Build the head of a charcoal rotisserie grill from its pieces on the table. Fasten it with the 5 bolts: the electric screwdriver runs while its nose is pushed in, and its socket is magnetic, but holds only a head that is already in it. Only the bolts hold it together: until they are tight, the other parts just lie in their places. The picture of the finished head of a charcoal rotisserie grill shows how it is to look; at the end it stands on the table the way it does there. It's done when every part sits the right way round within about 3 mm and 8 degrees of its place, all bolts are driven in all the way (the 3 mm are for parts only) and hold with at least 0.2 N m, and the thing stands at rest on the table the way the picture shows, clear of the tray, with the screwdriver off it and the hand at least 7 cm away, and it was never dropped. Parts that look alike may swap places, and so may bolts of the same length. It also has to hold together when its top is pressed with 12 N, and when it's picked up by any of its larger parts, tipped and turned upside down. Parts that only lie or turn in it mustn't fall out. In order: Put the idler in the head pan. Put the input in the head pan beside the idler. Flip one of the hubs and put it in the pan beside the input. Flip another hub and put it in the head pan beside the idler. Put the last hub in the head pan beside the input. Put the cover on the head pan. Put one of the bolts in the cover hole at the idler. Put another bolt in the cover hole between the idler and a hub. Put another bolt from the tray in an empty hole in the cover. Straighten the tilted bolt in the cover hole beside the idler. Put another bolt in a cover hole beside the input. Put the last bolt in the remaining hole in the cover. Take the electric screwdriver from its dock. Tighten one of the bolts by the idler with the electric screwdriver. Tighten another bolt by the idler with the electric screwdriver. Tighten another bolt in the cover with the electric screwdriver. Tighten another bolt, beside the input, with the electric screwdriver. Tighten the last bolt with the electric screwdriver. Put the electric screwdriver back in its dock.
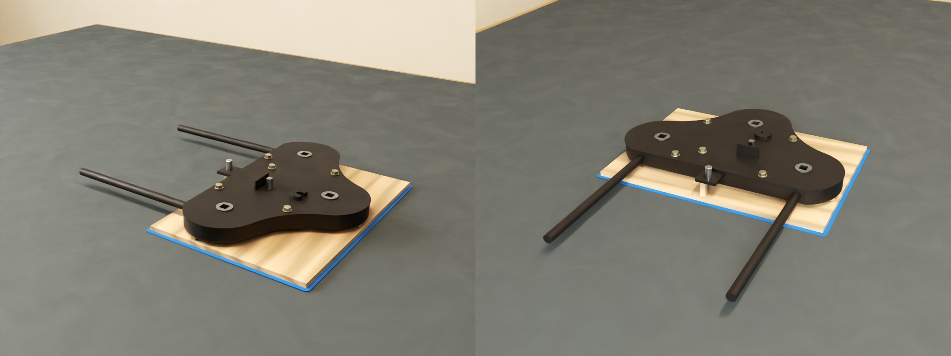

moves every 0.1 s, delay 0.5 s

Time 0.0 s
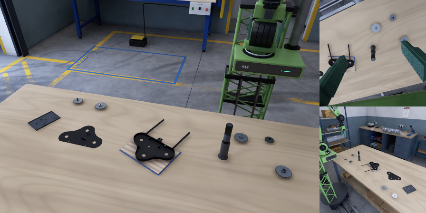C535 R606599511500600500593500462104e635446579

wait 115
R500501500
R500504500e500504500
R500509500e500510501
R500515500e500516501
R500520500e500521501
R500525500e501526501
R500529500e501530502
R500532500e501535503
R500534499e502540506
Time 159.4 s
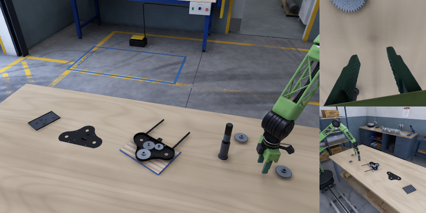C535 R613717440499600499499499400050e670560477

R513507501500496499500
R505505500
R500503500
R500501500500500500500
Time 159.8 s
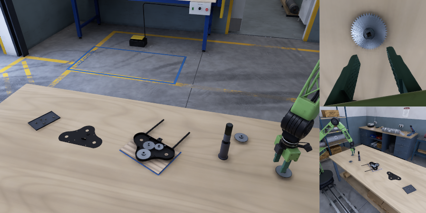C535 R632719442499600500511500401050e677554474

hold
hold
hold
hold
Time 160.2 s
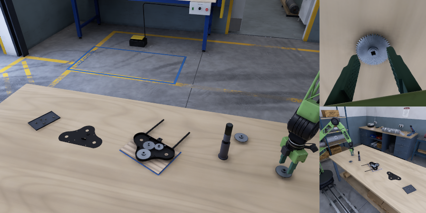C535 R638722443500600499516499401050e678554473

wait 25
R500501500500500501532
R500502500500500504500
R500502500499500506500
R500500500499500507500
R499500500499500506500
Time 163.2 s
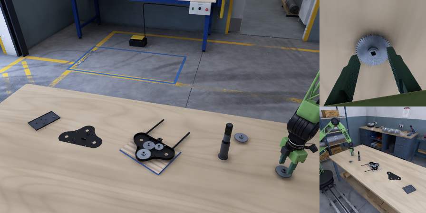C535 R638722443500600499516499401050e678554472

R499500500499500506500
R498500501499501507500
R499499499499500506500
R500500499499500504500
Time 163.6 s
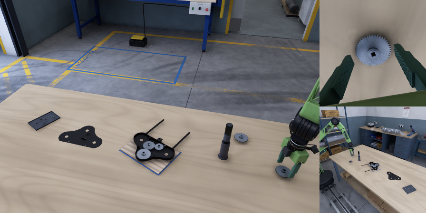C535 R638723443494600499516500401083e679554472

R500500500499500503500
R500500499499500503500
R500500499499500503500
hold
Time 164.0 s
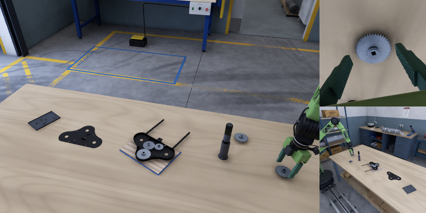C535 R638723443484599497516500401082e681553471

hold
hold
hold
hold
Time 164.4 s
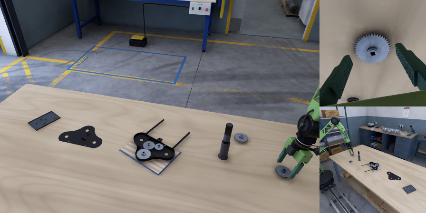C535 R638723442479598496516499401082e682553470

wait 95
R500500500500501499500
R500500500501503498500
R500500501501504498500
R500500500500505497500
R499500500500506495500
R500500500501506495500
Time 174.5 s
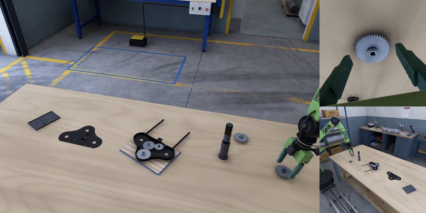C535 R638723442479598496516499401082e682553470

R501500500500506495500
R501500500500507495500
R500500500500510495500
R500500500500513495500
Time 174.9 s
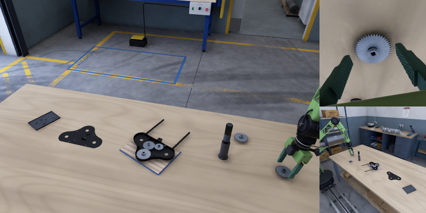C535 R638723443483598498509499400082e682553470

R499500501499516495500
R499500500499518496500
R500500500499520496500
R500500500499524497500
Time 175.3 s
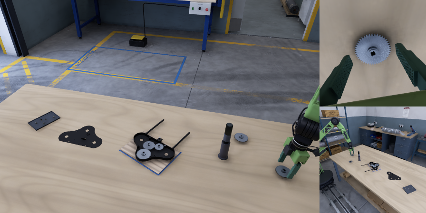C535 R638723443490600500498499400082e680554471

R499500500500528498500
R500500499500531499500
R500500499500534500500
R500500500500534500500
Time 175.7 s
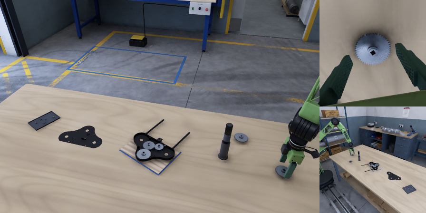C535 R638723443496600500477499403082e679555472

R501500500500531500500
R501500500500525500500
R500500500500517500500
R499500500500509500500
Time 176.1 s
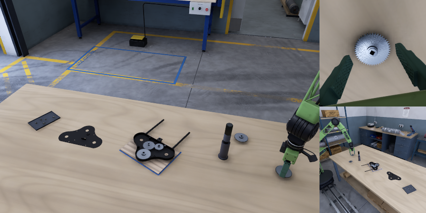C535 R638723443500600500439500421082e678555472

R500500500
hold
R500500500500500500500
hold
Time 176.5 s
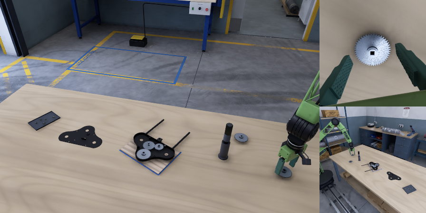C535 R638723443500600500410500457082e678555472

hold
hold
hold
hold
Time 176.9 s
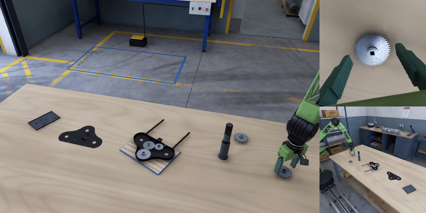C535 R638723443500600500406500465082e678555472

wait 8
R500500500502500501500
R501500500505500502500
R501501500510500504500
R500501501513500505500
R500501501515500506500
R500502502516500507500
R499504502515500507500
R499507501510500505500
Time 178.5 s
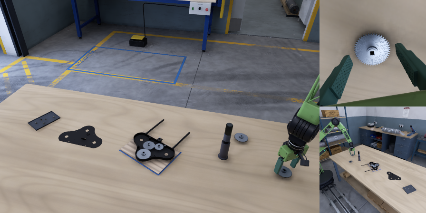C535 R639723443498600505406500465082e680556469

R499509500505500502500
R500507500502500501500
R500505501
R500503500
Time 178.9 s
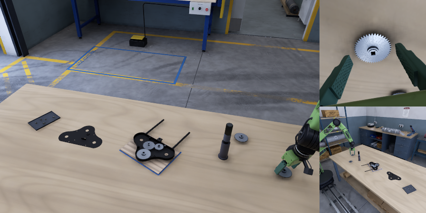C535 R639724443489596527406500465082e683561459

R500502500
R500501500
R500501500500500500485
hold
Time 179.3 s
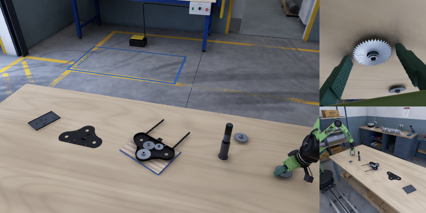C535 R638727444486593534406499465082e683564456

hold
hold
hold
R500500500500500500497
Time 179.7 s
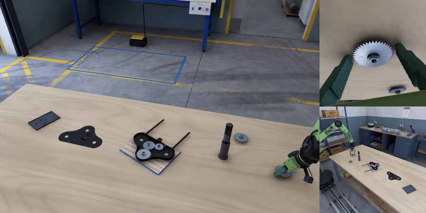C535 R638727444486593534406499465082e683564456

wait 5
R500498500
R500495500
R501492498495500498500
R502488495488500495500
R502487494484500493500
R502491494485500494500
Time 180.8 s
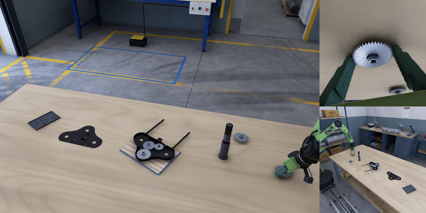C535 R639728443486593534406499465070e683564456

R502496496487500495500
R502496495488500495500
R501495495488500495500
R502496496488500495500
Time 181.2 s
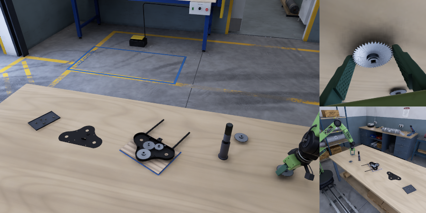C535 R639724443489596526406499465070e683560460

R502496496488500496500
R501497495489500496500
R502498495489500495500
R502498496489500495500
